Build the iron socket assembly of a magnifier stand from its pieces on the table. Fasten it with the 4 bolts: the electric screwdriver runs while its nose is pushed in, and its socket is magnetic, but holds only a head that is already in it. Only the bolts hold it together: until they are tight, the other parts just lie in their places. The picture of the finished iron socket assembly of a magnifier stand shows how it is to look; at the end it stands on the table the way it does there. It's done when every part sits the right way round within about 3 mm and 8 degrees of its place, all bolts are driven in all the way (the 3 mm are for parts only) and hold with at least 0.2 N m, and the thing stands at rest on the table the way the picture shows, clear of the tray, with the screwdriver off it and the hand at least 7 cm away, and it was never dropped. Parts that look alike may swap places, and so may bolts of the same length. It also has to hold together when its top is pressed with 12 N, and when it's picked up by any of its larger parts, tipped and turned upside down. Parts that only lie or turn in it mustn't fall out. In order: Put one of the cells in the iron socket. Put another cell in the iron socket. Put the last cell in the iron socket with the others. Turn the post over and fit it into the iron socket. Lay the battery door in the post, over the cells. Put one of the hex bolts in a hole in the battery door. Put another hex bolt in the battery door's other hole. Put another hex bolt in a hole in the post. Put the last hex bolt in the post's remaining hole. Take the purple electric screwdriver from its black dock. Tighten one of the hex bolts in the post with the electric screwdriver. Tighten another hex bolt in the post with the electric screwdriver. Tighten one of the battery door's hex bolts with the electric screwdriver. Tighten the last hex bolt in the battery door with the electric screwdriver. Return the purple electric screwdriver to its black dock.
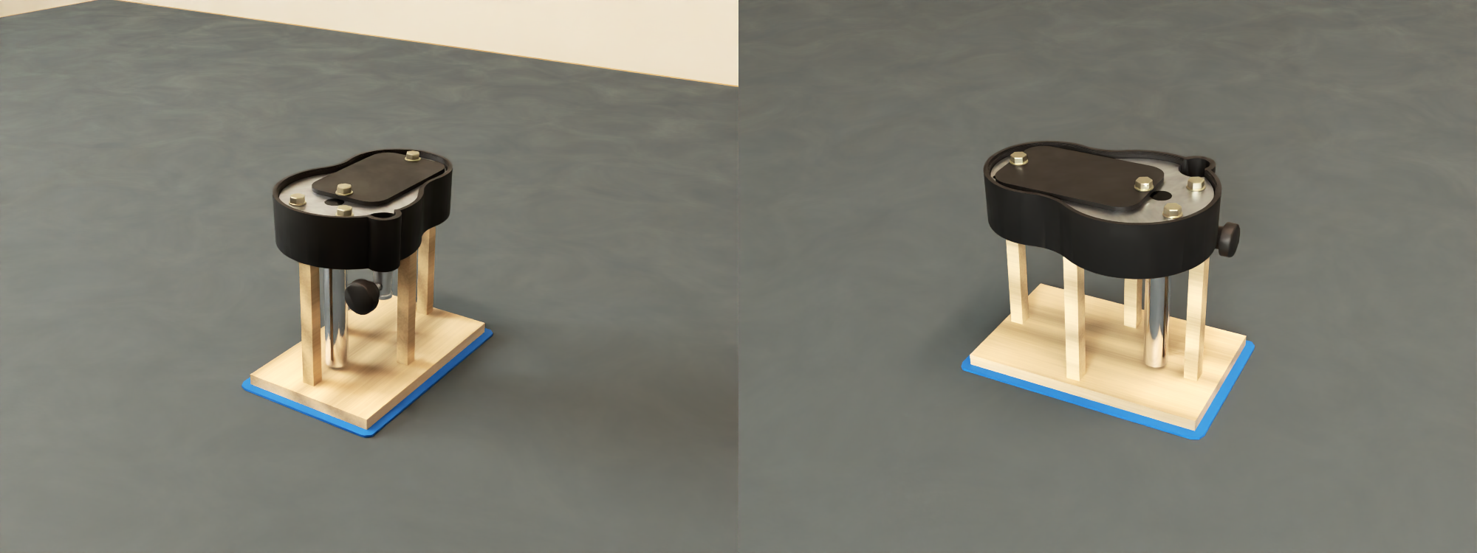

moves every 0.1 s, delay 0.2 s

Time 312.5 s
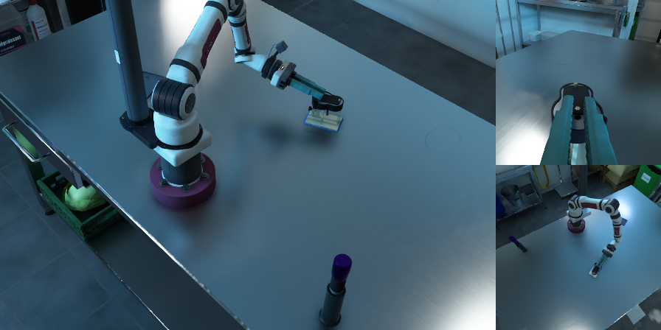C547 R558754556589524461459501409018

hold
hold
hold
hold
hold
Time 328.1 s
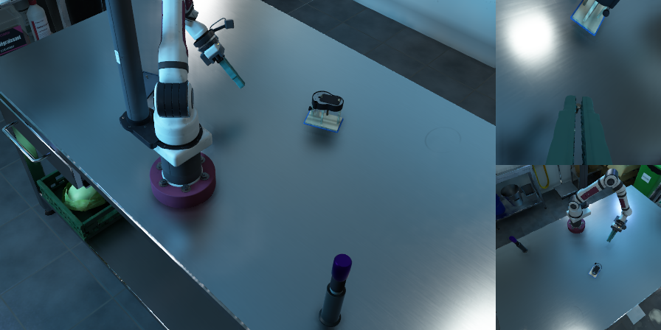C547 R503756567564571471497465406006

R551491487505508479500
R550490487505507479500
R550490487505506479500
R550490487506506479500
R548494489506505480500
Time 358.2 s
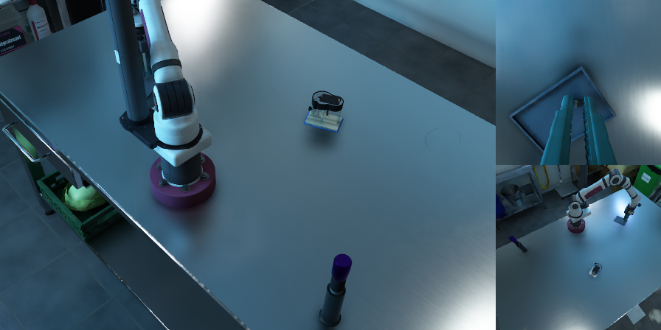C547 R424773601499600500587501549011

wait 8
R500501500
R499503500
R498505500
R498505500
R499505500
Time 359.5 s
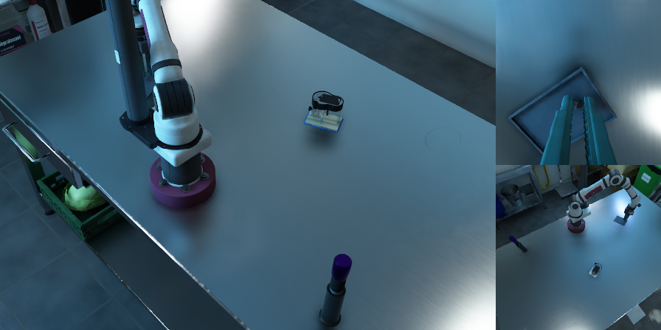C547 R423774601499600500587501549011

R500505500
R500505500
R500504500
R500504500
R500500500
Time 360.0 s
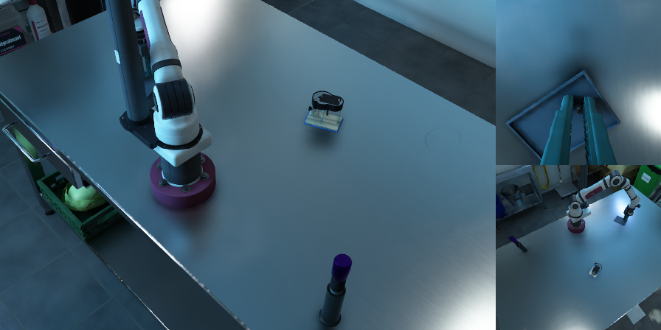C547 R423776601499600500587501549011

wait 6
R500500500500500500489
hold
hold
hold
hold
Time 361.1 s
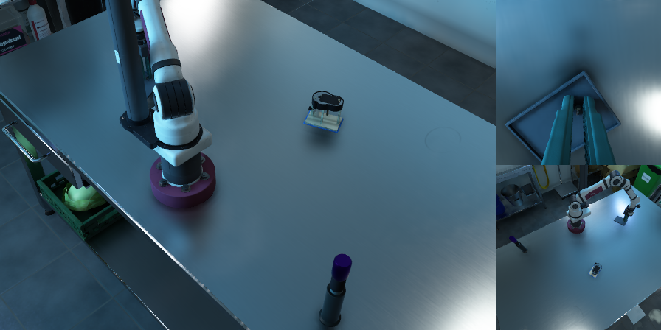C547 R423777601499600500587501549007

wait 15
R501492500500499500500
R504478499499498499500
R513474496498490497500
R525479491496480494500
R534486488494473492500
R537491488492471491500
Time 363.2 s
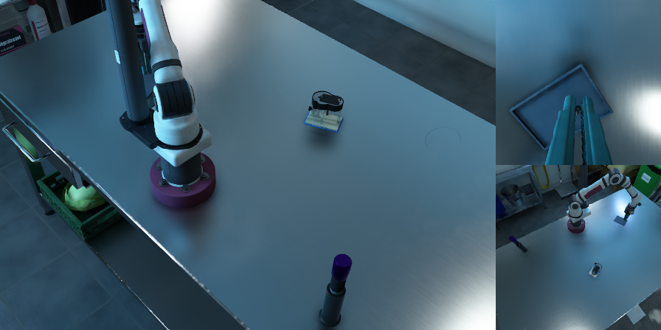C547 R425770600501600499584500554006

R538494489491470491500
R538495488490470491500
R538495488489470491500
R537496488488471492500
R537496488487471493500
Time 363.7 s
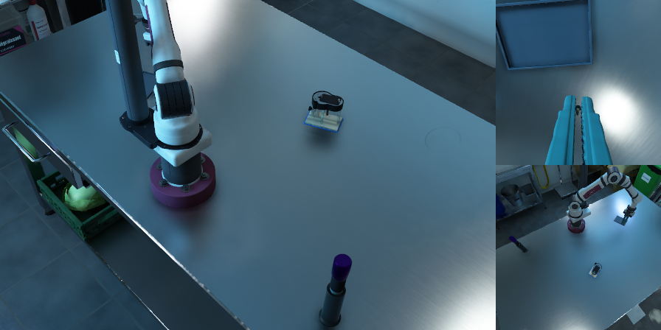C547 R444765594517598491546500589006

R537496489486471494500
R538495488485471494500
R537495487484472494500
R536495487483473495500
R536495489482473495500
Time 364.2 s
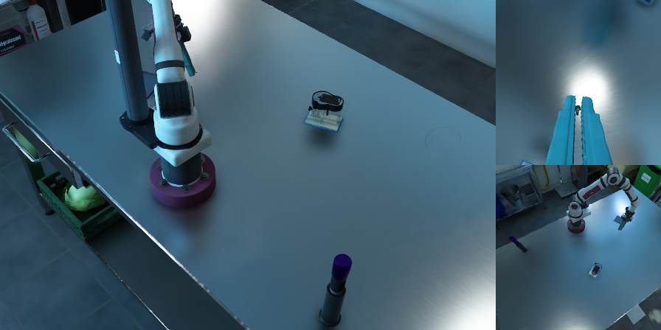C547 R461763589533593484501517599006

R538494488481474496500
R541494487481474496500
R541493487480475497500
R539494487478475497500
R538494488477476497500
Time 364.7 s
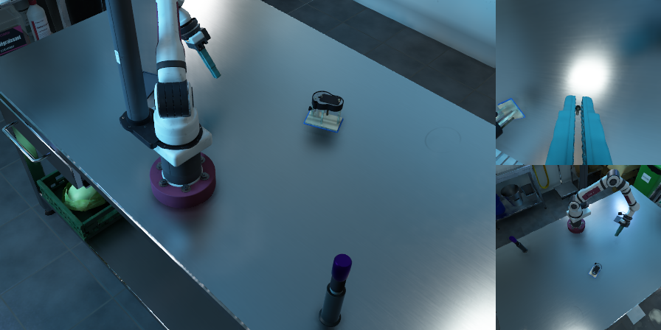C547 R483760582551583476455549575006

R538493489477477498500
R537493488476478499500
R537493488476479499500
R537493489475479499500
R538493490474480499500
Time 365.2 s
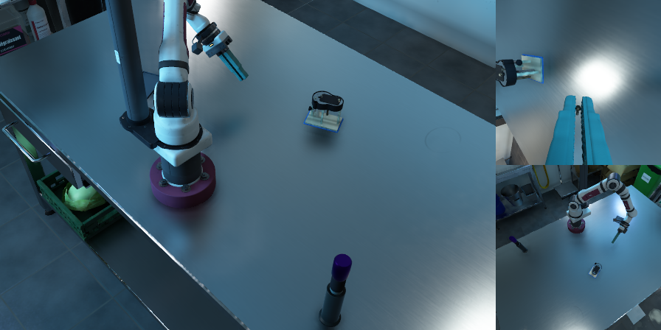C547 R503756576565570470435571525006

R538493490473481499500
R538493489473482500500
R537493489472483501500
R537492490472484501500
R536493490471485501500
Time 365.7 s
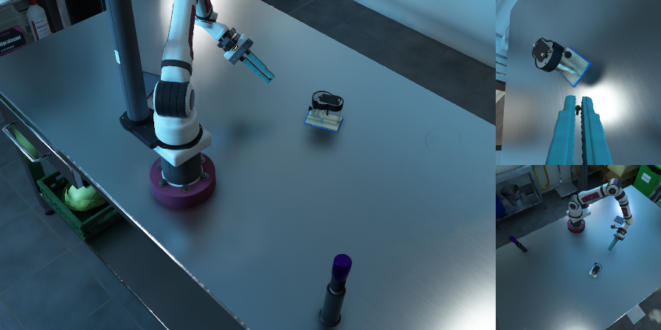C547 R523753570576555465435569468006

R536493490470486501500
R536492490470487501500
R536492489470488502500
R534494489471489502500
R532496490472491502500
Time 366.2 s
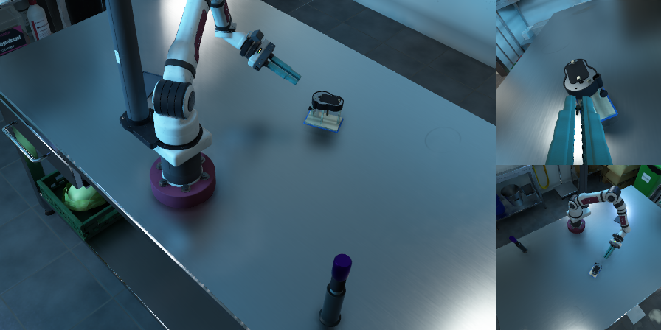C547 R542749565584537461448538424006

R524504492479494501500
R514513496488496500500
R506514498495498500500
R502508499
hold
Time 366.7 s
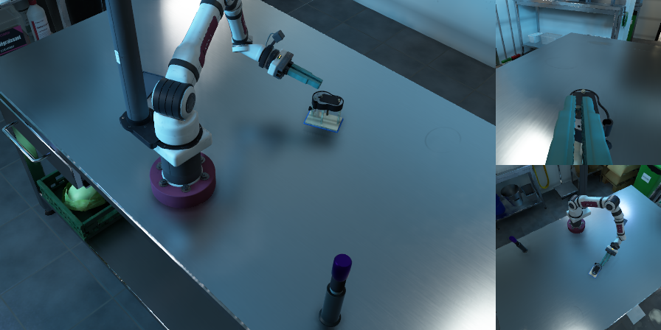C547 R555749561588524460458503409006

hold
hold
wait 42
R498502500
R496505499
R497505499
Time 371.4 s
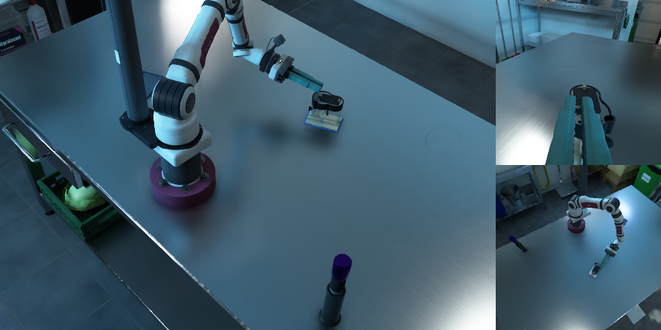C547 R556752560589523460459501409006

hold
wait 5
R501500500
hold
hold
hold
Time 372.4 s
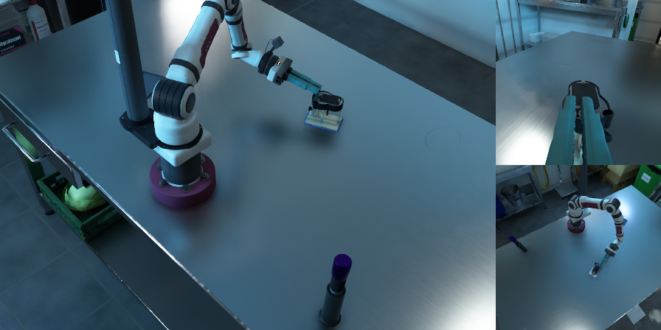C547 R555753560589523460459501409006

hold
hold
hold
R499500500
hold
R499500500
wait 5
R500502500
R500503500
R500503500
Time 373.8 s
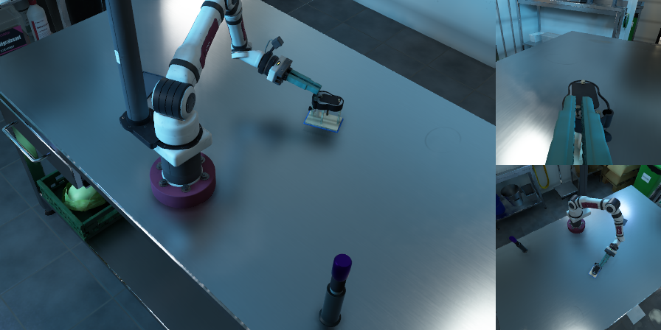C547 R555754560589523460459501409006

hold
hold
hold
hold
hold
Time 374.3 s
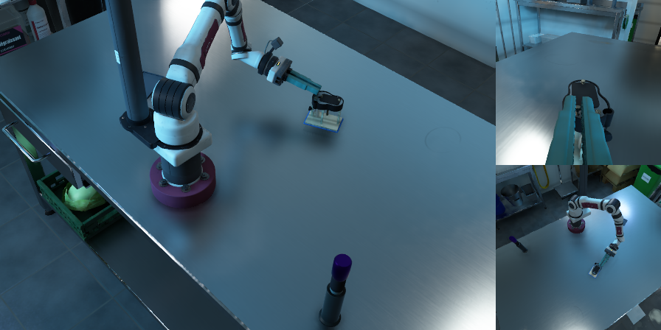C547 R555754560589522460459501409006

R500501500
R500499500500500500500
hold
hold
hold
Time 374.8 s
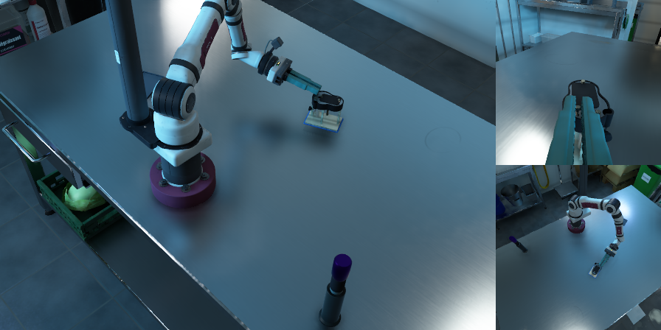C547 R555754560589522460459501409006

hold
hold
hold
hold
hold
